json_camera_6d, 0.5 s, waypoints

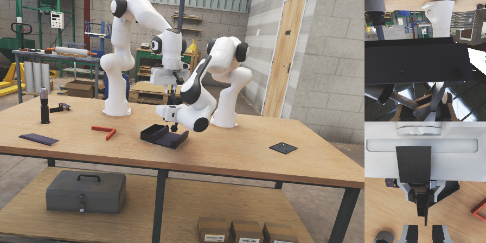R -60 -150 1314, -7 94 33, -87 10 -48, 16. L -58 -73 1341, -49 -31 82, -86 1 -51, 27. Camera 527, 10 -95 -30
{"right": {"position": [-0.060, -0.150, 1.314], "rotation": [0.490, 0.318, -0.812, -0.869, 0.104, -0.483], "gripper": 0.016}, "left": {"position": [-0.058, -0.073, 1.341], "rotation": [-0.146, 0.950, 0.276, -0.861, 0.015, -0.509], "gripper": 0.027}}

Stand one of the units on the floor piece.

{"right": {"position": [-0.060, -0.127, 1.321], "rotation": [0.491, 0.318, -0.811, -0.869, 0.105, -0.484], "gripper": 0.016}, "left": {"position": [-0.058, -0.074, 1.341], "rotation": [-0.146, 0.950, 0.277, -0.861, 0.016, -0.508], "gripper": 0.000}}
